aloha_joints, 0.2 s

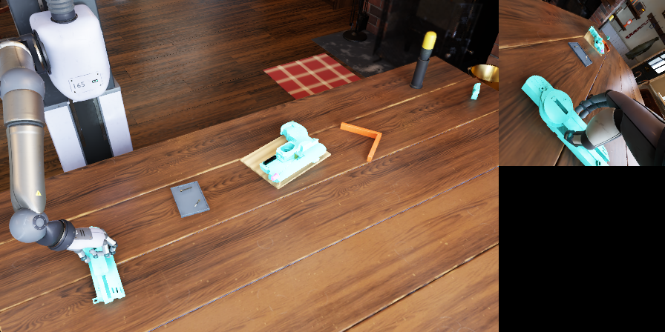R joints 108 -2 -20 59 -117 70 56, 571 -140 37, -3 0 -100, 8 100 0, 33, tips 12 17 105, 20 62 106, 5 62 105, -8 34 56. Torso joints 698. Base. Camera 1291 -162 884, -64 38 -67, 51 86 1
[1.883, -0.030, -0.353, 1.035, -2.050, 1.230, 0.972, 0.41, 0.012, 0.017, 0.105, 0.020, 0.062, 0.106, 0.005, 0.062, 0.105, -0.008, 0.034, 0.056, 0.698, 0.000, 0.000, 0.000]

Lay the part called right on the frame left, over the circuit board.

[1.883, -0.030, -0.352, 1.039, -2.049, 1.228, 0.971, 0.42, 0.012, 0.017, 0.105, 0.020, 0.062, 0.106, 0.005, 0.062, 0.105, -0.008, 0.034, 0.056, 0.698, 0.000, 0.000, 0.000]
